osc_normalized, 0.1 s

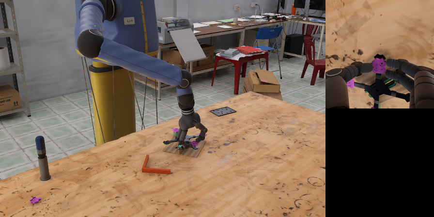R 790 -144 63, 4 20 -98, -27 -94 -21, 29, tips 0 -27 159, 15 24 160, -15 24 160. Base. Camera 1868 -1277 893, -70 60 -38, 65 76 0

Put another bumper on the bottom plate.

[0.013, -0.005, -0.009, 0.020, -0.005, 0.009, 0.81, 0.000, 0.000, 0.000, 0.000, 0.000, 0.000, 0.000, 0.000, 0.000, 0.000, 0.000, 0.000]
